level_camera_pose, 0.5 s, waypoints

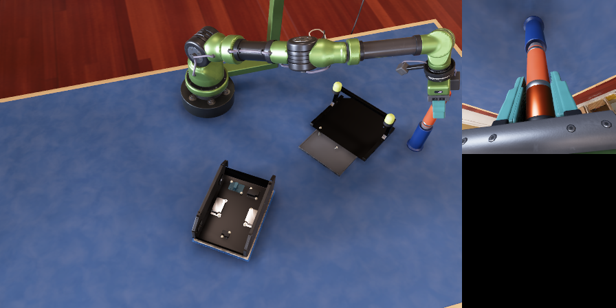R 554 912 785, 33 94 -10, 29 -1 96, 35. Camera 1086, 0 82 57, 100 0 0
R638728446533594490529499596035

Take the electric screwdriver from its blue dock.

R638724446534594490529500596025
